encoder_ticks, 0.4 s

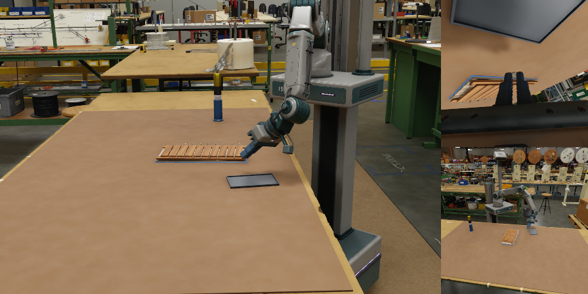R joints -25 67 1 84 -56 58 -12, 603 86 67, 15 -70 -70, 96 -5 26, 6. Torso joints 611. Base. Camera 1823 1027 547, -73 -62 -28, -65 76 -2
1763,2816,2055,3005,1410,2713,1914,6,611,0,0,2048

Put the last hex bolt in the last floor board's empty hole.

1883,2749,2019,3097,1512,2565,2143,0,611,0,0,2048
